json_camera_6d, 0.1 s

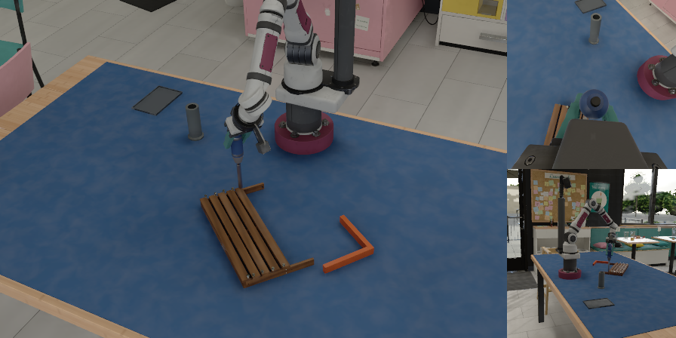R -46 -68 1659, -20 33 92, 90 -31 31, 30. Camera 1130, -6 -79 -61
{"arm": {"position": [-0.046, -0.068, 1.659], "rotation": [-0.390, -0.892, 0.231, 0.898, -0.312, 0.311], "gripper": 0.030}}

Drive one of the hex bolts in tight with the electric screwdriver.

{"arm": {"position": [-0.046, -0.067, 1.661], "rotation": [-0.391, -0.890, 0.234, 0.898, -0.313, 0.310], "gripper": 0.001}}
